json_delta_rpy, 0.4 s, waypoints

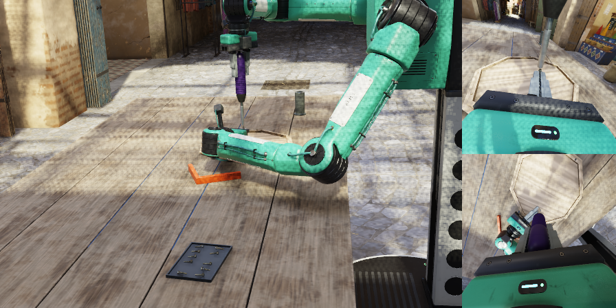R 542 -23 268, 0 0 -100, -71 -70 0, 33. L 543 -13 76, -26 -96 -13, -97 26 0, 2. Base. Camera 268 1773 589, 17 -94 -31, -99 -16 -5

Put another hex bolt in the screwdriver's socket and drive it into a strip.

{"right": {"position": {"x": -0.4, "y": 0.4, "z": -8.3}, "rotation": {"roll": 0.1, "pitch": 0.0, "yaw": 0.0}, "grip": 0.21}, "left": {"position": {"x": -0.1, "y": -0.1, "z": 0.0}, "grip": 0.00}}
